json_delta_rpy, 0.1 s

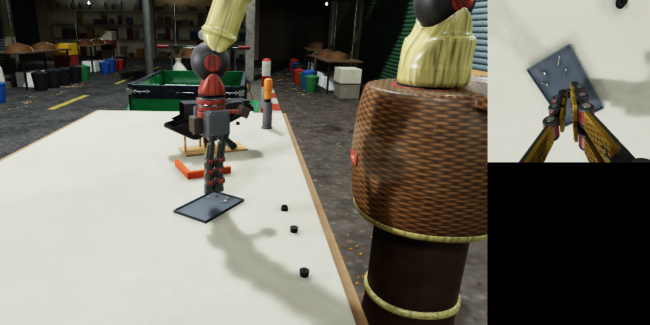R 557 123 59, 0 0 -100, -50 87 0, 6. Base. Camera 467 990 400, 2 -95 -31, -100 -2 1

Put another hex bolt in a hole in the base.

{"arm": {"position": {"x": -0.4, "y": 0.1, "z": 6.4}, "grip": 0.00}}
